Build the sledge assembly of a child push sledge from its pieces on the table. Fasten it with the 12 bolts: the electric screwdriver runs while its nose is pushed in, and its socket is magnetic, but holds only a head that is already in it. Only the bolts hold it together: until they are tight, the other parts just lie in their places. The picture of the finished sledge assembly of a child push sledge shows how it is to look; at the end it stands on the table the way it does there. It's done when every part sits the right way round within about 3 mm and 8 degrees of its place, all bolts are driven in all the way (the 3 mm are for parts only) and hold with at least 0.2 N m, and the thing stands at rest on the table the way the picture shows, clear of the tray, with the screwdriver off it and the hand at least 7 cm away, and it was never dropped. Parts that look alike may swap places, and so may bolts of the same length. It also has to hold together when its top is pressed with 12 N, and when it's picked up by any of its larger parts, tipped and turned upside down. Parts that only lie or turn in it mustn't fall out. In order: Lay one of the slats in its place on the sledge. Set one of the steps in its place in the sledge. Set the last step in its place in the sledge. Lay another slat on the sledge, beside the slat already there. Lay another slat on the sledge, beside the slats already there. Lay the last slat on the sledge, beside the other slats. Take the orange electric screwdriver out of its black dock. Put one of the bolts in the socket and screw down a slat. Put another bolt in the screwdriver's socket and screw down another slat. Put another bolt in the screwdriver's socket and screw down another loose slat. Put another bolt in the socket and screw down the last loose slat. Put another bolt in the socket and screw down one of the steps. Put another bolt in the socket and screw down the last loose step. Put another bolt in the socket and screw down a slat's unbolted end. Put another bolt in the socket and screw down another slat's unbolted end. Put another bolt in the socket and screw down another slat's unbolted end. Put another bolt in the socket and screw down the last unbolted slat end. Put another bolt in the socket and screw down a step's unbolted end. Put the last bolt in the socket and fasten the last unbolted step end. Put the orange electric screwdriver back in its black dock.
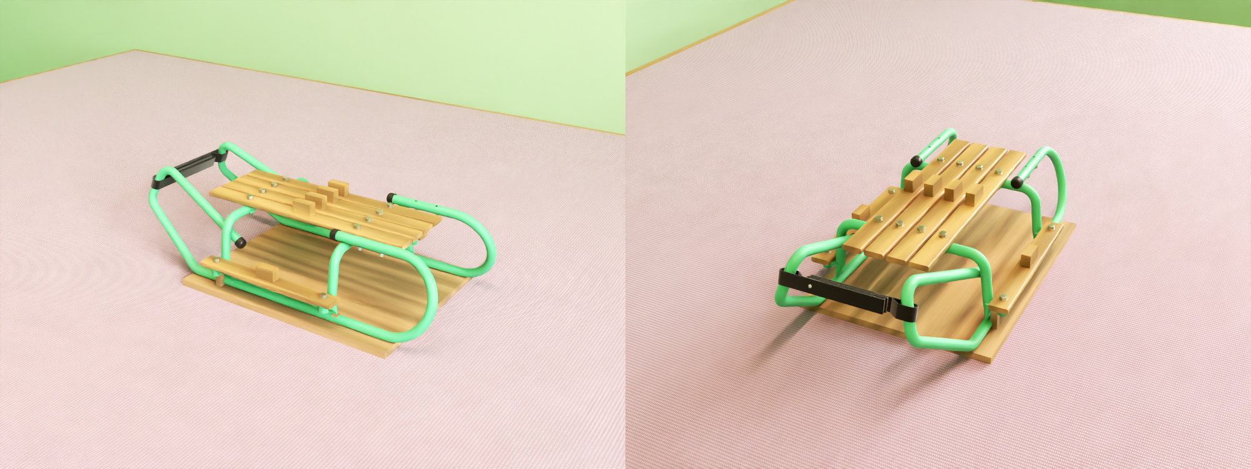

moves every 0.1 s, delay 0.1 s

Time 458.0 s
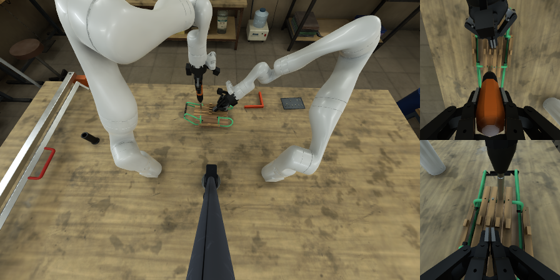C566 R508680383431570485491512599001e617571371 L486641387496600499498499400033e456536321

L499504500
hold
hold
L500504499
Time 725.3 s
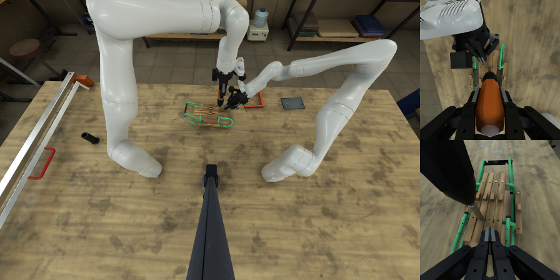C566 R524680386430570485491512599001e641586366 L515642379496600500498500400033e448543348

L500498499
L500496499
R501504500 L499493499
R501501500 L499486499
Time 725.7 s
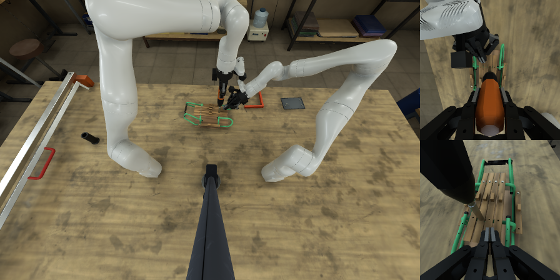C566 R523680386430570485491512599001e641586366 L514641379496600501497501400033e447543347

R501497500 L499479499
R505492500500498499500 L500474502501502498500
R510487501500496498507 L502468505503505496500
R519488503499492497500e498489495 L504466510506508492500
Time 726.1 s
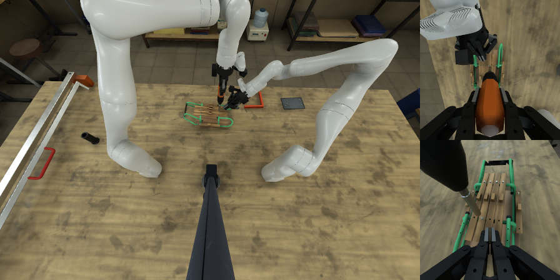C566 R526677386432571483488513599002e641583365 L514631380499600502494502400033e444540345

R528492504498488495500e492487498 L507471512507512488500
R537498505498485494500e486486501 L509479514507514485500e466489491
R541502505498483493500e481486504 L510485515507515482500e461492497
R544504506498483493500e477488507 L510492515507515481500
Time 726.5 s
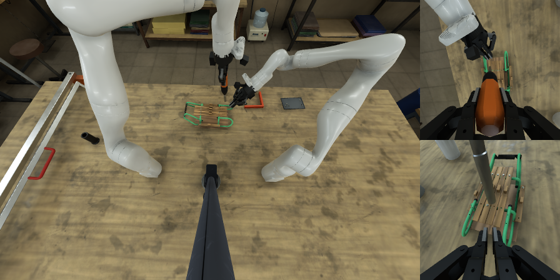C566 R538675388441575471473515595008e636578364 L517622384517598509479513403033e432536341

R543504506499482492500e477491509 L509496516505515480500e458501509
R543503506499482492500 L509499515503515481500e456510523
R545504505499481491500 L508505515502514481500
R552506506500480490500 L510513513501512481500
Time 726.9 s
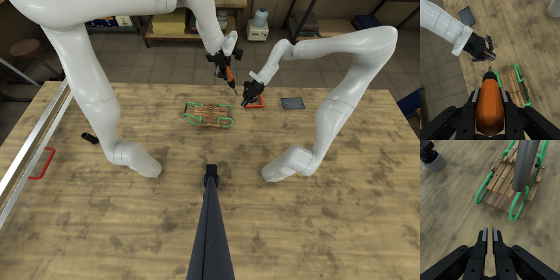C566 R559677391460581456450521584008e630576368 L522622392548587508463529412033e415539348

R554507507500479490500 L509525511500510483500
R554506509501478490500 L506535509499508486500
R554506509501478490500 L503539505498505490500
R554506510502478490500 L501534503498503494500
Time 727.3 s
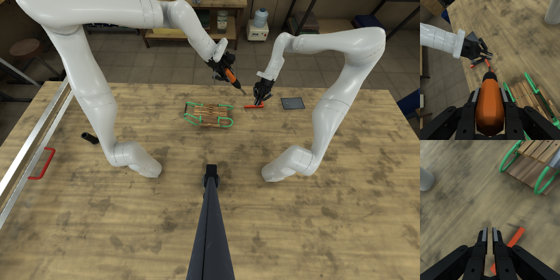C566 R582679394486585449430527566008e626579371 L524635395565576501459536416033e404551364

R556507510503478490500 L501524501499502496500
R554506511504478490500 L501513501
R555505512505479490500 L500505501
R556505510506479491500 L500501500
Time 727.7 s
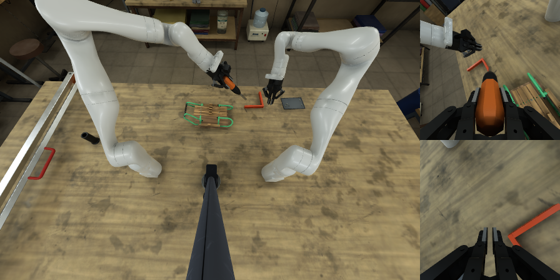C566 R602681398508588453418533547008e625578371 L525642396568574499459537417033e402556369

R557505508506479491500
R557506509506478491500
R556506510507478492500
R554506510508479493500e516488481
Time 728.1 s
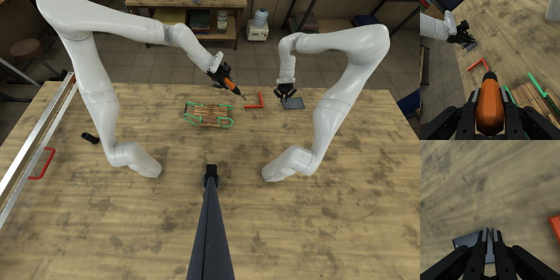C566 R628684403533589468411541521008e629574366 L525643396567574499459537417033e402556370

R554504510509480493500
R553502510509480494500
R552501508509480495500
R549504507509481496500e523490471
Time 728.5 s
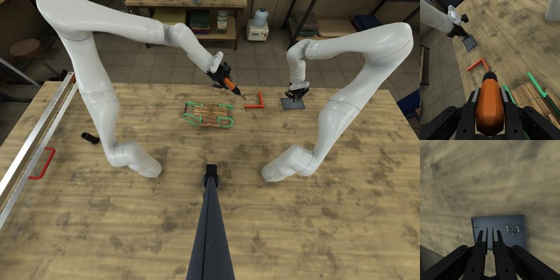C566 R650685407547588490412547501008e637568356 L525643396567574499459537417033e402556370

R542507507508484497500
R532509506506488498500
R521509504504491498500
R511509501
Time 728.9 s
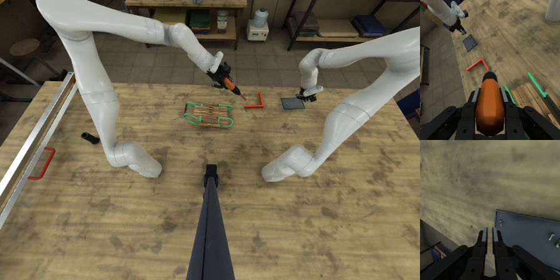C566 R664688410550586506414550489008e644568349 L525643396567574499459537417033e402556370

R504507500
L500499500500500499500
R500501499501500500500
hold
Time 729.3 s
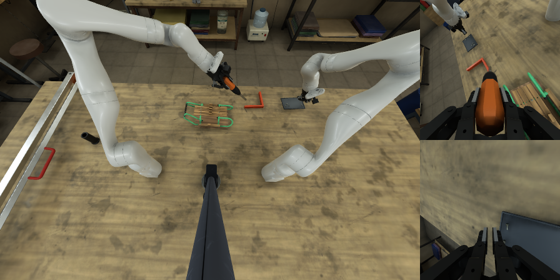C566 R665690410550586507415551488008e645568349 L525643396568574499459537417033e402556370

hold
hold
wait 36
R500502501
R500506501
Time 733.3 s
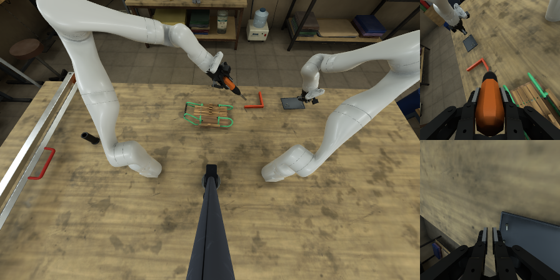C566 R665690410550586508415551489008e645568349 L525643396568574499459537417033e402556370

R500510501500499500500
R500511500
R499509500
R499508500
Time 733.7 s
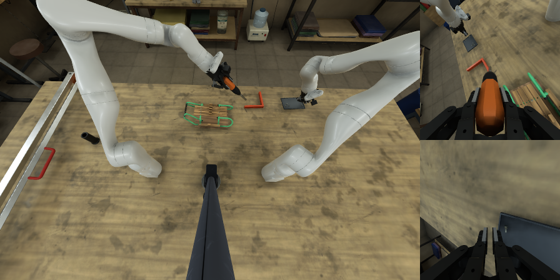C566 R665694410550586508415551488008e645570351 L525643396568574499459537417033e402556370

R499505501
R499504500500498500500
R499502501500495500500
R499501499500493500500e506500494
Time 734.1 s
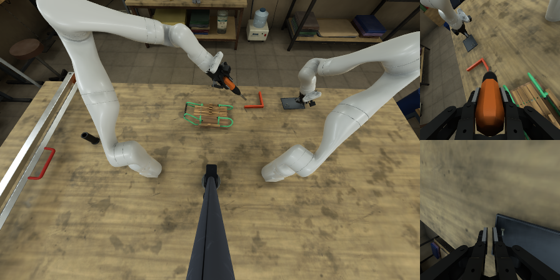C566 R665696410550586510415551485008e646571351 L525643396568574499459537417033e402556370

R498500499500489500500
R497500499500485500500
R496500499500483500500
R495500499500484500500
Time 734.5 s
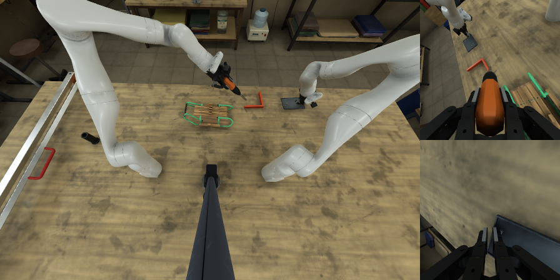C566 R664696410548586518419551471008e648569346 L525643396568574499459537417033e402556370

R496500499500488500500
R498499499500492500500
R501496500500496501500
R501494501500499502500
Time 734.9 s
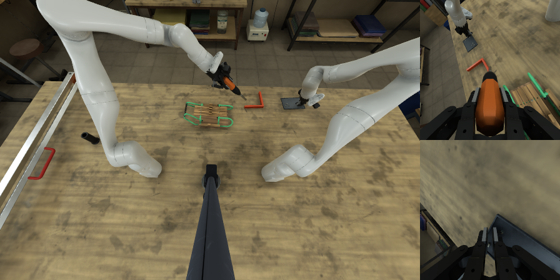C566 R662696410544586525425551458008e649568343 L525643396568574499459537417033e402556370

R500493502499505504500e509503492
R498494500496509508500e519513491
R497496500494514513500e527523491
R497497502494518517500e531533492
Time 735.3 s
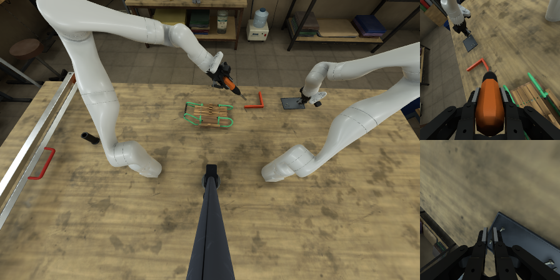C566 R662693410539590519418543463008e655572339 L525643396568574499459537417033e402556370

R494500503494520520500e534543495
R495500503495521522500e531543495
R495500503496521522500
R496500502497517517500
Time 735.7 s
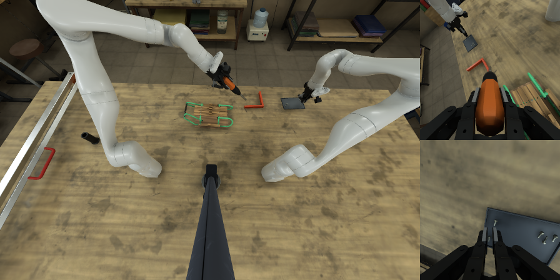C566 R660693411511599503401511491008e667587336 L525643396568574499459537417033e402556370

R496500502499511511500
R498500501500506506500
R500501500500502502500
R500501500
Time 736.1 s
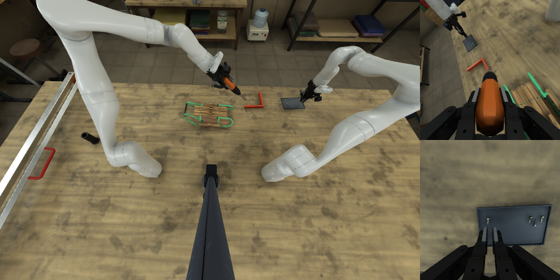C566 R659693412501600502400501502008e669590336 L525643396568574499459537417033e402556370

R500500500
hold
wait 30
R500501500
R501503499
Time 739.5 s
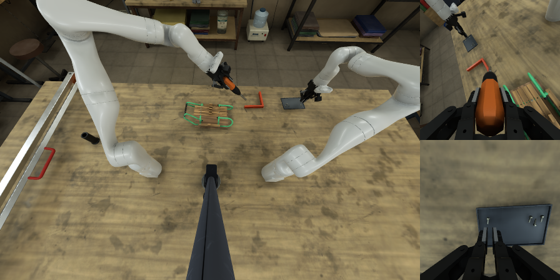C566 R659693412501600502400501501008e669590336 L525643396568574499459537417033e402556370

R502507499
R503509499
R503509500
R502508500
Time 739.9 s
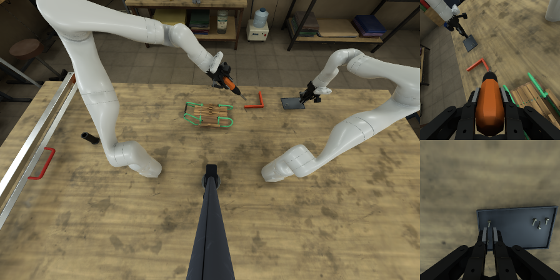C566 R660696411501600502400501501008e670592336 L525643396568574499459537417033e402556370

R501508500e503508501
R500506500
R500504500
R500502500
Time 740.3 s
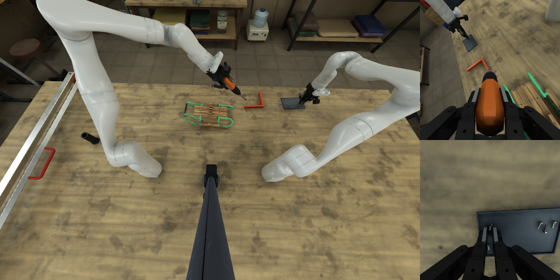C566 R660699411501600501400501502008e671594336 L525643396568574499459537417033e402556370

hold
hold
R500500500500499500495
hold
hold
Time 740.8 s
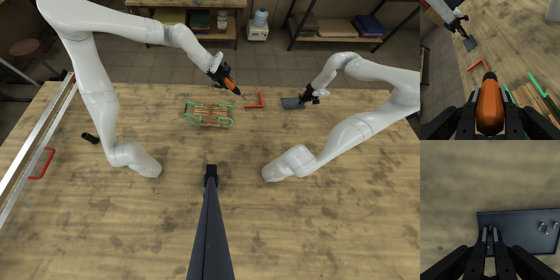C566 R660699411501600501400501501008e671594336 L525643396568574499459537417033e402556370

R500501500500500500494
hold
hold
hold
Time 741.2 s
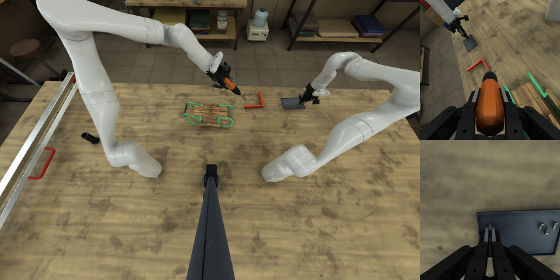C566 R660699411501600501400501501002e671594336 L525643396568574499459537417033e402556370

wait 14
R500500500
R500498500500501500500
R498495499499502500500
R491491498497504500500
R482489497495508500500
R470490496492514501500
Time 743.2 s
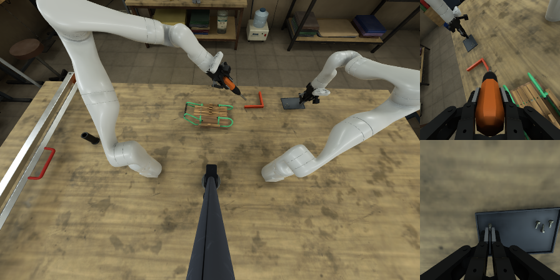C566 R657696410501600498400501507002e668592339 L525643396568574499459537417033e402556370

R461491494489519502500
R454492493486522503500
R451492492485524505500e482504528
R450493490485525507500
